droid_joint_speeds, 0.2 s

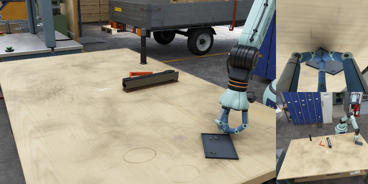R joints -19 30 98 -11 33 -37, 507 172 21, 17 2 -98, 44 89 10, 1, tips 0 -8 132, 7 4 132, -8 4 133. Torso joints 155. Base. Camera 1168 827 489, -42 -84 -34, -89 45 -1

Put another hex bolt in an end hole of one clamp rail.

[0.04, 0.01, 0.09, 0.05, -0.22, -0.56, 1.00, 0.000, 0.000, 0.000, 0.000, 0.000, 0.000, 0.000, 0.000, 0.000, 0.000, 0.000, 0.000, 0.00]
